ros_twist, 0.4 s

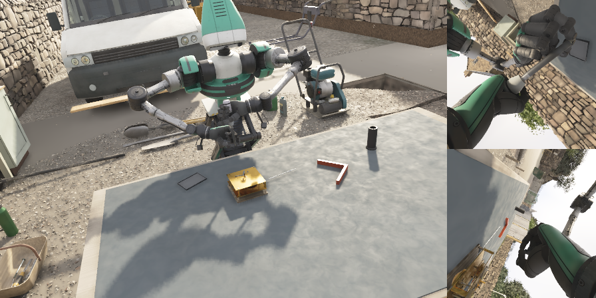R 518 -117 887, 90 33 -26, -35 94 0, 0, tips 17 41 106, 19 54 108, 7 43 71, -10 41 63, -22 40 57. L 524 -181 1031, 44 -90 0, 88 44 20, 0, tips 35 -65 101, 20 -38 68, 5 -37 68, -10 -32 64, -22 -31 60. Base. Camera 1747 -413 1563, -86 17 -47, 26 96 -14

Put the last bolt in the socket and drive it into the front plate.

right_twist: {linear: {x: 0.000, y: 0.000, z: 0.000}, angular: {x: 0.00, y: 0.00, z: 0.00}}
right_gripper: {position: 0.000}
right_thumb: {thumb_x: 0.000, thumb_y: 0.000, thumb_z: 0.000}
right_index: {index_x: 0.000, index_y: 0.000, index_z: 0.000}
right_middle: {middle_x: 0.000, middle_y: 0.000, middle_z: 0.000}
right_ring: {ring_x: 0.000, ring_y: 0.000, ring_z: 0.000}
right_little: {little_x: 0.000, little_y: 0.000, little_z: 0.000}
left_twist: {linear: {x: -0.002, y: -0.001, z: 0.009}, angular: {x: 0.00, y: 0.00, z: 0.00}}
left_gripper: {position: 0.000}
left_thumb: {thumb_x: 0.000, thumb_y: 0.000, thumb_z: 0.000}
left_index: {index_x: -0.003, index_y: 0.000, index_z: 0.002}
left_middle: {middle_x: 0.000, middle_y: 0.000, middle_z: 0.000}
left_ring: {ring_x: 0.000, ring_y: 0.000, ring_z: 0.000}
left_little: {little_x: 0.000, little_y: 0.000, little_z: 0.000}
cmd_vel: {linear: {x: 0.000, y: 0.000}, angular: {z: 0.000}}
